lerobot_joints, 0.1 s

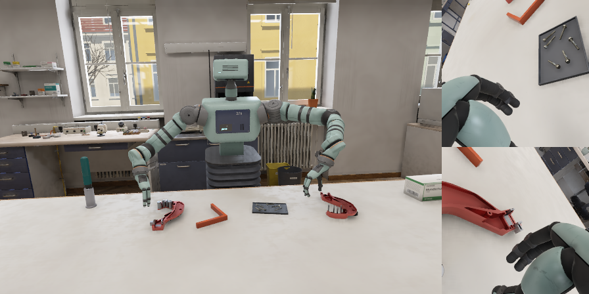R joints 13 52 3 101 78 -78 13, 491 -409 62, 1 -4 -100, 95 31 0, 29, tips 12 19 104, 18 60 105, 3 61 105. L joints 66 70 -69 85 127 -57 -33, 545 279 94, -2 5 -100, -42 90 6, 61, tips 12 -3 104, 18 -76 106, 3 -76 105. Torso joints 224. Base. Camera 1516 -147 515, -97 5 -22, 6 100 -3
{"right_j1.pos": 13.2, "right_j2.pos": 52.0, "right_j3.pos": 2.6, "right_j4.pos": 100.5, "right_j5.pos": 78.2, "right_j6.pos": -77.6, "right_j7.pos": 13.4, "right_grip.pos": 36, "right_thumb_x.pos": 12.4, "right_thumb_y.pos": 18.5, "right_thumb_z.pos": 104.3, "right_index_x.pos": 17.8, "right_index_y.pos": 60.4, "right_index_z.pos": 105.0, "right_middle_x.pos": 3.1, "right_middle_y.pos": 60.5, "right_middle_z.pos": 104.9, "left_j1.pos": 66.1, "left_j2.pos": 69.9, "left_j3.pos": -68.7, "left_j4.pos": 84.7, "left_j5.pos": 127.4, "left_j6.pos": -57.2, "left_j7.pos": -33.1, "left_grip.pos": 75, "left_thumb_x.pos": 12.3, "left_thumb_y.pos": -2.6, "left_thumb_z.pos": 104.2, "left_index_x.pos": 17.6, "left_index_y.pos": -75.8, "left_index_z.pos": 105.6, "left_middle_x.pos": 3.4, "left_middle_y.pos": -75.6, "left_middle_z.pos": 105.3, "t1.pos": 224.5, "forward.pos": 0.0, "left.pos": 0.0, "turn_left.pos": 0.0}

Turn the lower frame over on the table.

{"right_j1.pos": 13.2, "right_j2.pos": 52.0, "right_j3.pos": 2.5, "right_j4.pos": 100.4, "right_j5.pos": 78.1, "right_j6.pos": -77.6, "right_j7.pos": 13.2, "right_grip.pos": 37, "right_thumb_x.pos": 12.6, "right_thumb_y.pos": 18.3, "right_thumb_z.pos": 104.3, "right_index_x.pos": 17.8, "right_index_y.pos": 60.5, "right_index_z.pos": 105.0, "right_middle_x.pos": 3.2, "right_middle_y.pos": 60.6, "right_middle_z.pos": 104.8, "left_j1.pos": 65.8, "left_j2.pos": 72.6, "left_j3.pos": -70.4, "left_j4.pos": 88.4, "left_j5.pos": 121.3, "left_j6.pos": -50.1, "left_j7.pos": -24.1, "left_grip.pos": 76, "left_thumb_x.pos": 12.3, "left_thumb_y.pos": -2.6, "left_thumb_z.pos": 104.2, "left_index_x.pos": 17.9, "left_index_y.pos": -75.9, "left_index_z.pos": 105.6, "left_middle_x.pos": 3.4, "left_middle_y.pos": -76.0, "left_middle_z.pos": 105.3, "t1.pos": 224.6, "forward.pos": 0.0, "left.pos": 0.0, "turn_left.pos": 0.0}
